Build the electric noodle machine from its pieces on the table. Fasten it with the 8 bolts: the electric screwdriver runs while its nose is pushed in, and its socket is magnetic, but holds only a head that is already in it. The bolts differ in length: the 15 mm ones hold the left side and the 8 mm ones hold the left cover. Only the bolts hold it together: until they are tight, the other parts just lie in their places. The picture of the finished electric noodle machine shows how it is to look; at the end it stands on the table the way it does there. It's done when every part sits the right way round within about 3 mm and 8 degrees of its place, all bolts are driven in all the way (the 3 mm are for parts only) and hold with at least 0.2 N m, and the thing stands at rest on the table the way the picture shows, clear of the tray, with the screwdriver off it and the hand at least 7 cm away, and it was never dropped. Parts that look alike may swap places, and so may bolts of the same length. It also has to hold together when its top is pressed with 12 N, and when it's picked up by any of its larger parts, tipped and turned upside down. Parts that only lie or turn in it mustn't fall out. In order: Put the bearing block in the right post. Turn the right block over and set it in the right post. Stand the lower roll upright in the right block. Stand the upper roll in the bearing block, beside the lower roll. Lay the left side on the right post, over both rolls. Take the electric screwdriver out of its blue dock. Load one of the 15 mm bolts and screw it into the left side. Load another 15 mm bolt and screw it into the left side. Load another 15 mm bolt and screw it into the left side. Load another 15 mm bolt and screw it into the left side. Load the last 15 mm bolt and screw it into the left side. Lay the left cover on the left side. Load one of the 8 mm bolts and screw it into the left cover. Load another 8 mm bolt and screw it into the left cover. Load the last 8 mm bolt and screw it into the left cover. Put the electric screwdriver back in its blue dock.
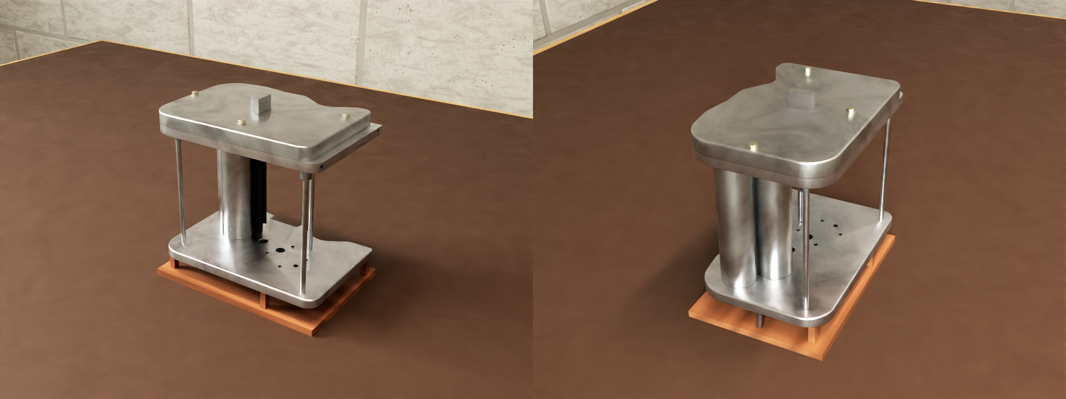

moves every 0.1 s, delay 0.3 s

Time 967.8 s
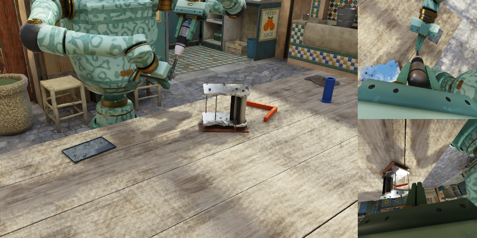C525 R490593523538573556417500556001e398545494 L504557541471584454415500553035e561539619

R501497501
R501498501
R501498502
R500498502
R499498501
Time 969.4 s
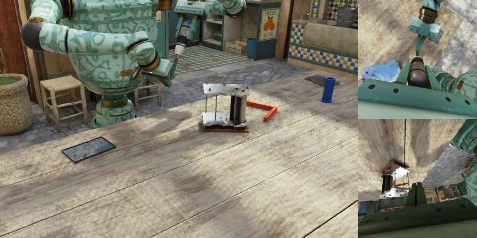C525 R491592523538574556417500556001e399545494 L504557541472584453415501552035e561538619

R500498501
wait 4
L499500501501498502500
L499500501503492506500
L498500501505486508500
L498499501505484509500
L498500500505485509500
L499499500506485510500
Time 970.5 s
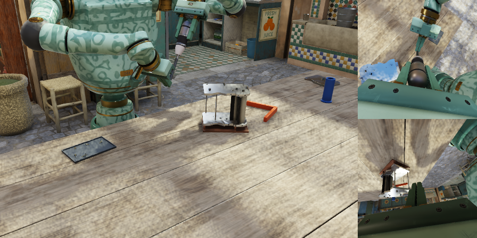C525 R491592524537574556417500556001e399545494 L504557541472584453409493542035e561538620

L499499500506484510500
L498499501505484509500
L498500501505485509500
L498500501505485509500
L499500500505485510500e500501500
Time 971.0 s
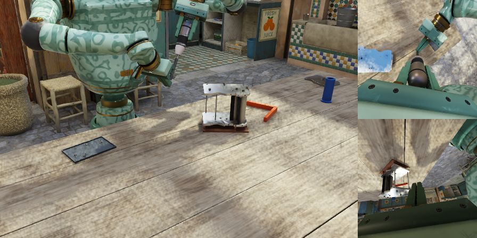C525 R491592523538574556417500556001e399545494 L504557541473584454404477515035e561535621

L499499500506485510500
L499499500506485510500
L498499500505485509500
L498500501505485509500
L499499501505485510500
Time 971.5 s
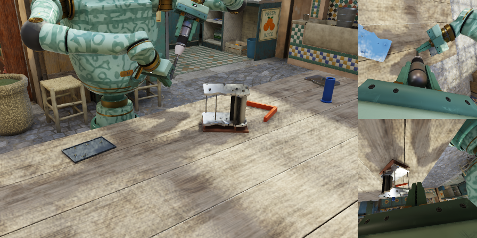C525 R491592524538574556417500556001e399545493 L504557541473585454409462485035e561534621

L499499501505484510500
L498498501505484509500
L498498500504488507500
L498499500502494505500
hold
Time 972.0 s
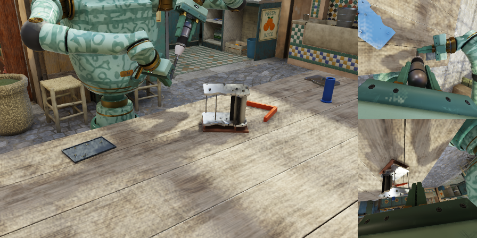C525 R491592524538573557417500556001e399545493 L504557541473585454425452455035e562531622

L499499501500501501500
hold
hold
hold
hold
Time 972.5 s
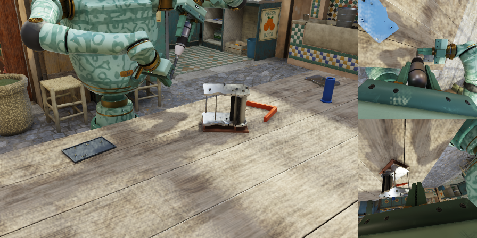C525 R491592524538573556417500556001e399545493 L504557541473585455431450447035e562531622

hold
R499500500
hold
R499500500
L499498501
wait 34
R500501500500500500514
R500501500500500500512
hold
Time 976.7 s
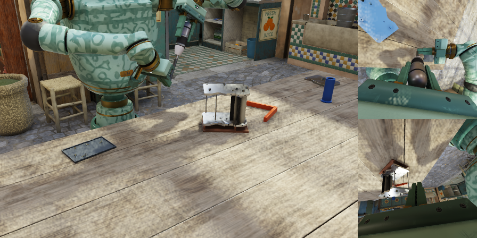C525 R491592524538573557417500556001e399545493 L504557541473585455431450448035e562531622

R496499498499500499500 L502496502
R491498493497499499500 L505491504
R480503485491496498500 L515491505502503496500
R468511478484492496494 L527494504504508492500
R459519473479488495500 L540497502506512488500
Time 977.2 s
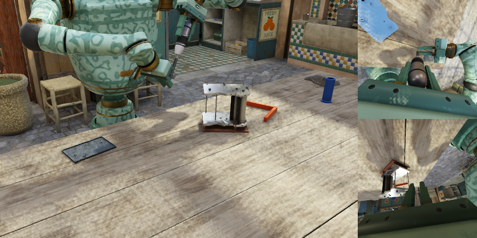C525 R488592521538575555416503555013e397545493 L505555542472585455431450448035e562531623

R454522471476486496500 L550497501508514486500
R454523470474485497500 L555497501510516485500
R455524469473484498500 L557496501510517485500
R455525469474483500500e466497505 L556496501511517486500
R454525470475483501500 L556496501511517487500
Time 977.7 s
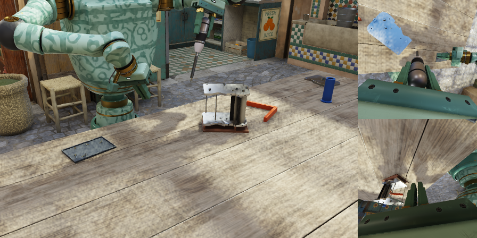C525 R468602508535588531408525531005e378544492 L526554542482594472413472460035e562526622

R454523470475483502500 L552497501511517489500
R454522470475483504500 L547499501511516490500
R455521470475483505500 L536501500508512492500
R455522471476483506500 L523503500505507495500
R460519474479486506500 L511506501503504497500
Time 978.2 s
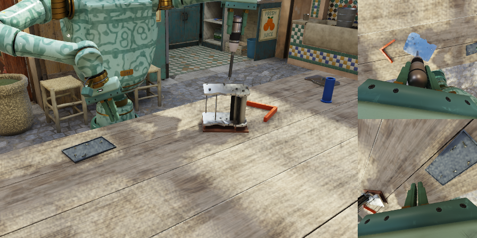C525 R444616490528596497405527488005e360544497 L554553542497600495401497487035e559520615

R468517478483489506500 L504506502
R476515484487491505500 L502505501e501508500
R481512488490494504500 L501504501
R486512491493496503500
R489514493495497502500
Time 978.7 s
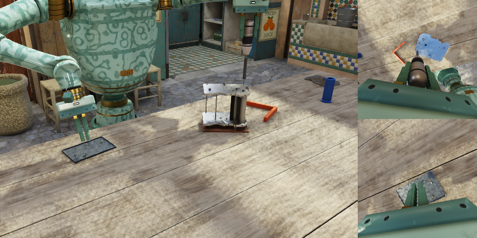C525 R423626476522593469410507457005e348546502 L561557542502600499400502494035e558522612

R493514496497498502500
R497511499498499501500
R499507500
R499505500
R500502500
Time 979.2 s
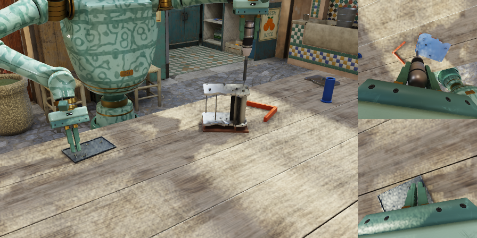C525 R419633474520591464412500453005e347548504 L561557542502600500400502494035e558523612

hold
hold
hold
hold
hold
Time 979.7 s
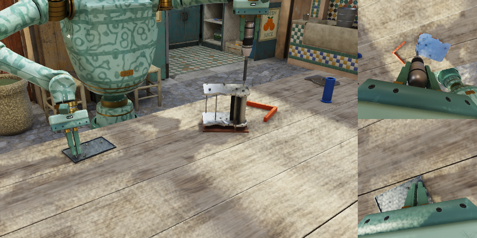C525 R420634474520591464412500453005e347549504 L561557542502600500400502494035e558523612

hold
hold
hold
hold
hold
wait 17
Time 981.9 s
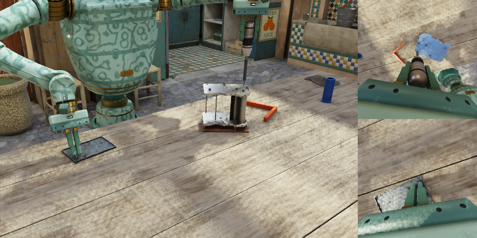C525 R420634474520591464412500453005e347549504 L561557542502600500400502494035e558523612

hold
hold
hold
hold
hold
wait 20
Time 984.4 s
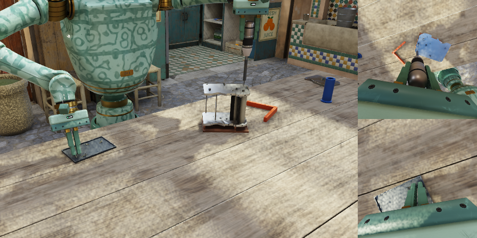C525 R420634474520591464412500453005e347549504 L561557542502600500400502494035e558523612

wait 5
L499499501
L498500501
L498502501
L499503500
L499503500
L499502500
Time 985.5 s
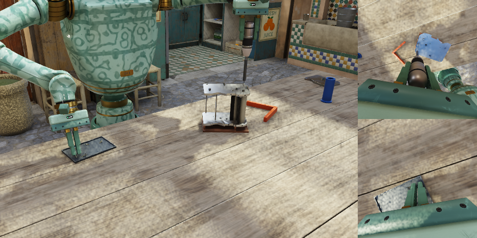C525 R420634474520591464412500453005e347549504 L561558542502600500400502494035e559524612

L499502500
L499502501
L499503501
L500503501
L500502501
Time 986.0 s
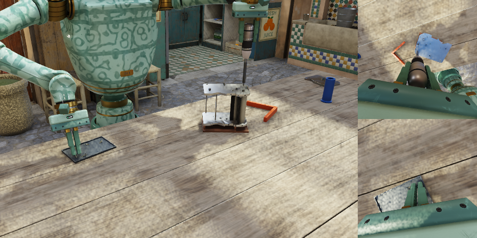C525 R420634474520591464412500453005e347549504 L561560542502600500400502494035e559525612

L499498501
hold
hold
hold
hold
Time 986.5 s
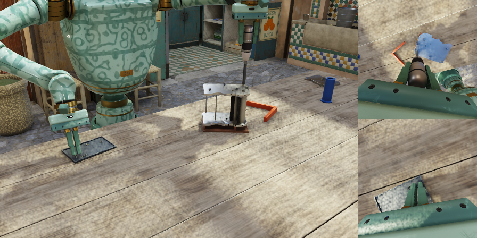C525 R420634474520591464412500453005e347549504 L561561542502600499400502494035e559525613

hold
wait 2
L499499501
L499500501
L499500500
hold
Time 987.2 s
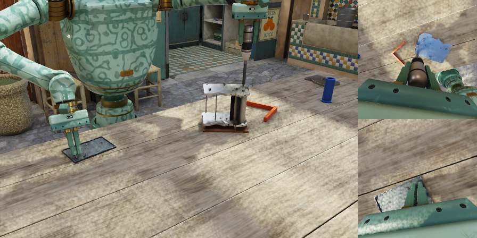C525 R420634474520591464412500453005e347549503 L561561542503600499400503494035e559525613

L500499500
hold
L500500500500500501500
L499500500
hold
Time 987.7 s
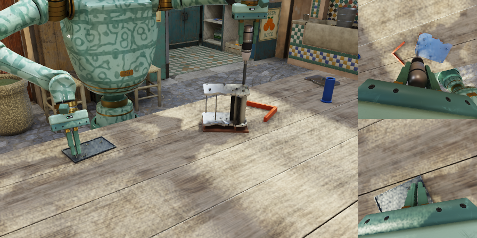C525 R420634474520591464412500453005e347549504 L561561542502600500400502494035e559525612

hold
L499500501
hold
hold
hold
L499501500
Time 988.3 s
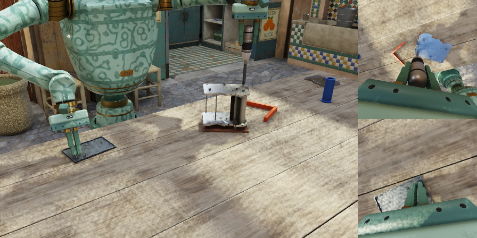C525 R420634474520591464412500453005e347549504 L561561542503600500400503494035e559525612

L499503500
hold
L499503501
hold
hold
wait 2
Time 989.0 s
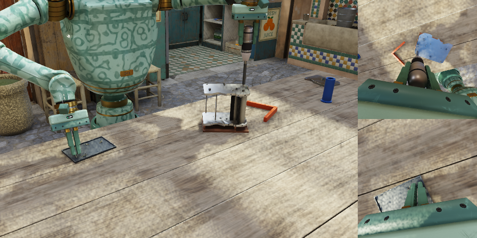C525 R419634474520591464412500453005e347549504 L560562542503600499400503494035e559526612

hold
L500503500e500497501
hold
L499503500
hold
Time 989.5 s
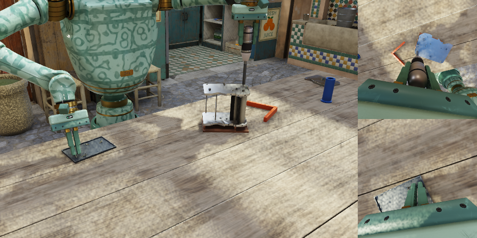C525 R419634474520591464412500453005e347549504 L561562542503600500400503494035e559525613

L499504500
hold
hold
hold
L500504501
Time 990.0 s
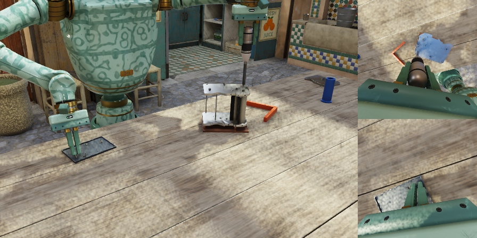C525 R419634474520591464412500453005e347549504 L561562542503600500400503494035e559525613

hold
hold
hold
L499504500
hold
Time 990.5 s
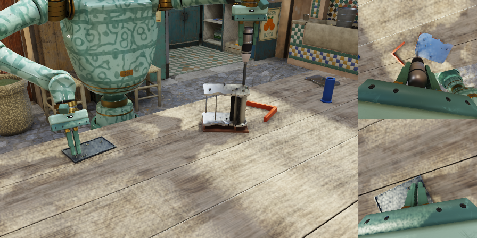C525 R419634474520591464412500453005e347549504 L561562542503600499400503494035e559525613

hold
hold
hold
hold
L500504500
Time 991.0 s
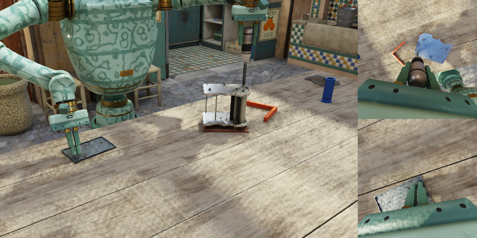C525 R419634474520591464412500453005e347549504 L561563542503600500400503494035e559525613

hold
hold
L499504501
hold
hold
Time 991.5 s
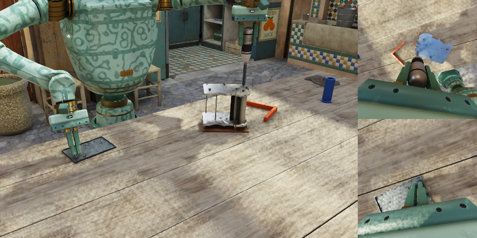C525 R419634474520591463412500453005e347549504 L561563542503600500400503494035e559525613

hold
hold
L499504500
hold
hold
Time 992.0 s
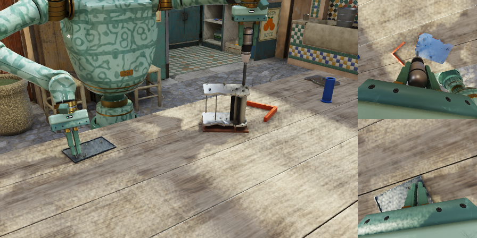C525 R419634474520591464412500453005e347549504 L561563542503600499400503494035e559525613

hold
L500504501
hold
hold
L499504500
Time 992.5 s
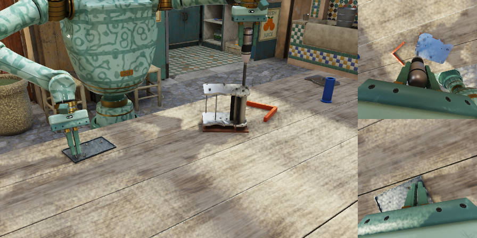C525 R419634474520591464412500453005e347549504 L561563542503600499400503494035e559525613

hold
hold
hold
hold
L499504500
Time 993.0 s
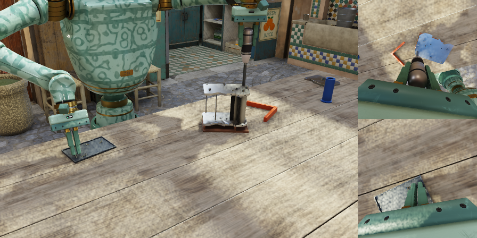C525 R419634474520591464412500453005e347549504 L561563542503600500400503494035e559525613

hold
hold
hold
L499504501
hold
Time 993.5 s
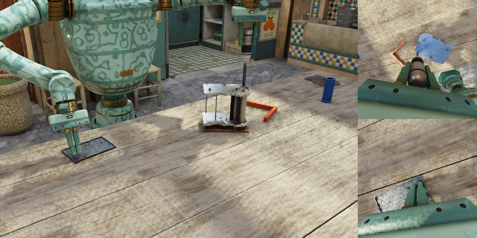C525 R419634474520591464412500453005e347549504 L561564542503600500400503494035e559526613

hold
L499504500
hold
hold
hold
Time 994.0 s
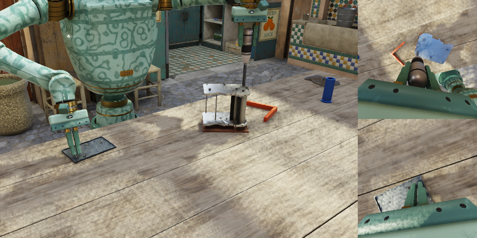C525 R419634474520591463412500453005e347549504 L561564542503600499400503493035e559526613

hold
hold
hold
hold
hold
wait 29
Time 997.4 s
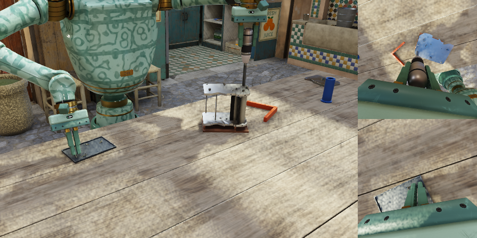C525 R419634474520591463412500453005e347549504 L561564542503600499400503494035e559526613

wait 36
R500501500
R500503500500499499500
R500504500
R500504500
R500503500
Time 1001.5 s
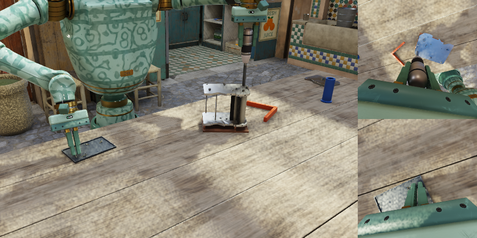C525 R420635474521591464412501452005e347549504 L561564542503600499400503494035e559526613

R500502500
R500501500
hold
R500500500500500500504
R500500500500500500504
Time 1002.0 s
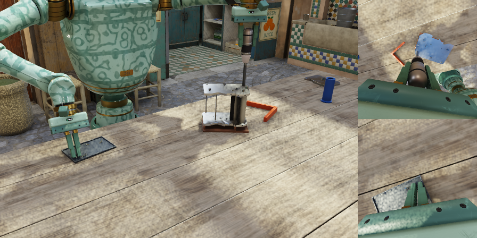C525 R419636473521591464412501452005e347550504 L561564542503600499400503494035e559526613

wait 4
R500500500500500500503
R500500500500500500503
R500500500499500501497
R500500500500500500500
hold
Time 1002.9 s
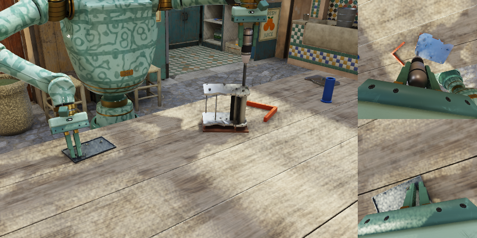C525 R419636474521591464412501452011e347550504 L561564542503600499400503494035e559526613

hold
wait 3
R500500500500500500495
hold
hold
hold
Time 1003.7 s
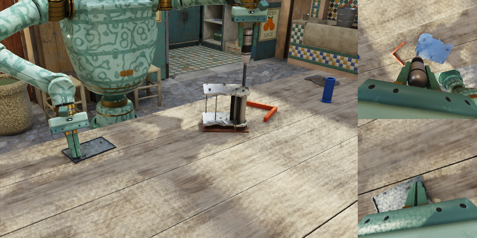C525 R419636473521591464412501452003e347550504 L561564542503600499400503494035e559526613

hold
hold
hold
hold
hold
hold
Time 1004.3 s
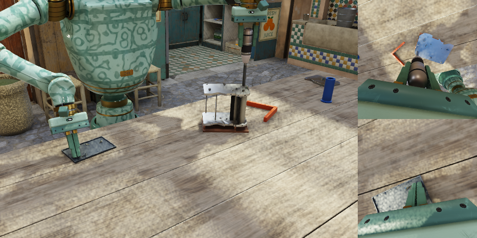C525 R419636473521591464412501452001e347550504 L561564542503600499400503494035e559526613

hold
hold
hold
hold
hold
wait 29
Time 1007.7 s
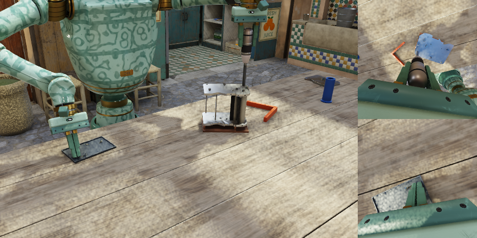C525 R419636473521591464412501452001e347550504 L561564542503600499400503494035e559526613

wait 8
R501499500
R500494500
R501487501
R506481505503502499500
R514479510506505498500
R523479515509509497500
R530480518511512496500
R535480523514514496500
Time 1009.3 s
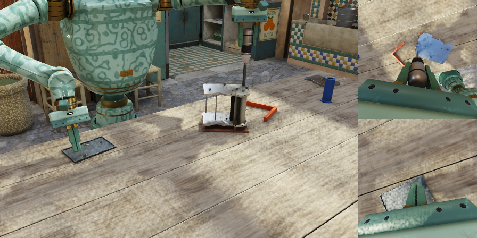C525 R422629476522592467411505455001e347548503 L560564542503600499400503494035e559526613

R538479526516516496500
R540479528517517497500e533495487 L499498500
R542479529517517497500 L499492500
R542478530517517498500 L493485501498502502500
R542478530517517499500 L485478501496505503500
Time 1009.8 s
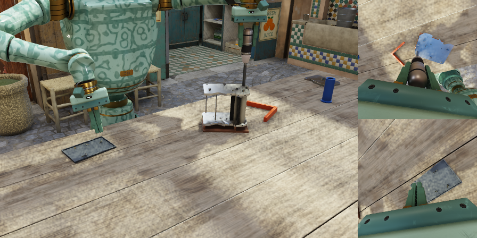C525 R441618488522596485403520484001e360547497 L561563542503600500400503494035e559525613

R542477530517517499500 L473475501492509505500
R543478530517517500500 L464477500490513506500
R544479529517516501500 L455483500487515506500
R543479529516516502500 L447490501485517506500
R539479528516516503500 L443497501484517506500
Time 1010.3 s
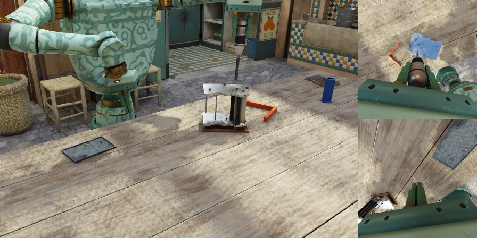C525 R464607505523597508405520522001e381544492 L550554542496599490400496506035e560522616

R536480527515515503500 L443501500483517505500e503526506
R528484520512512502500 L445502499483517504500
R520489514508508502500 L448502500484516503500
R512492509505505501500 L457500500487512502500
R507495506503503500500 L468502501490508502500
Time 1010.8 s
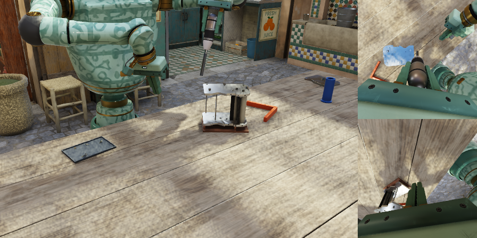C525 R485596519523593529414505551001e401541493 L522553542480592465407494538035e561533620

R505497504502502500500 L477503500493506501500
R504499502 L483504498495504501500
R502499501 L488504497497502501500
L492505498498501500500
L496504498
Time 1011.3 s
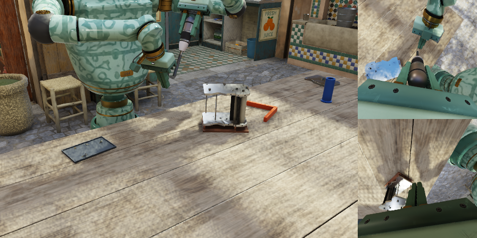C525 R490594522523592533417501556001e405540494 L506554542472584454414499551035e561540619

R499500501 L498503498
hold
R499499501
L499499501
hold
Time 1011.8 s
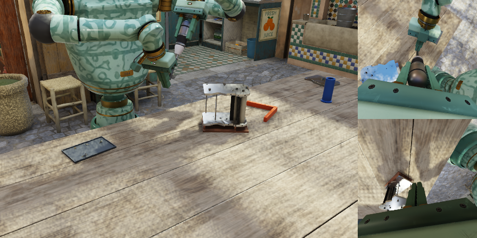C525 R490594522523592533417501556001e405540494 L504557540471584453415500552035e560542618

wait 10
R500499500
hold
hold
hold
hold
hold
